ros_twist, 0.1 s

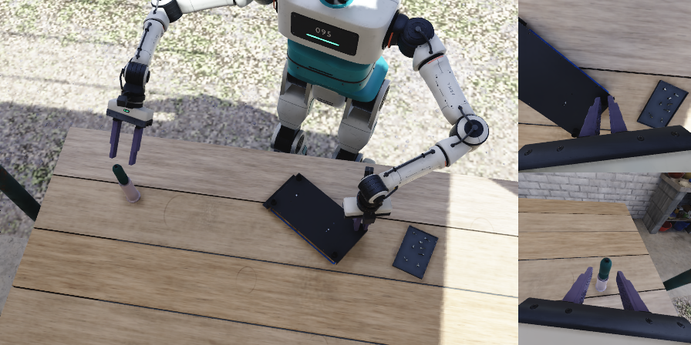R 651 -424 211, 71 5 -70, 7 -100 0, 55. L 496 298 80, 1 0 -100, -51 86 0, 16. Base. Camera 1160 348 1661, -39 -23 -89, -44 90 -4

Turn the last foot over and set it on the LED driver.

right_twist: {linear: {x: 0.000, y: 0.000, z: 0.000}, angular: {x: 0.00, y: 0.00, z: 0.00}}
right_gripper: {position: 0.052}
left_twist: {linear: {x: 0.000, y: 0.000, z: 0.000}, angular: {x: 0.00, y: 0.00, z: 0.00}}
left_gripper: {position: 0.000}
cmd_vel: {linear: {x: 0.000, y: 0.000}, angular: {z: 0.00}}
